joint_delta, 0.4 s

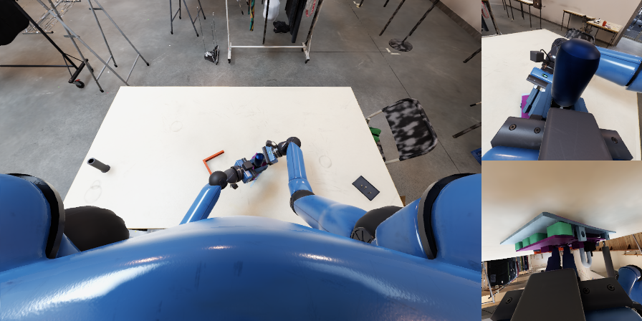R joints 5 16 65 55 -99 72, 481 -72 33, -17 83 -53, -98 -21 -1, 9. L joints -30 -16 115 45 -41 -47, 408 -95 157, 48 -81 -34, -86 -51 1, 35. Torso joints 676. Base. Head 0 63. Camera 93 0 822, 45 0 -89, 0 -100 0

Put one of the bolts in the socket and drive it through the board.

R498503487497507494501 L503502493506501493465 B500500500 E501500
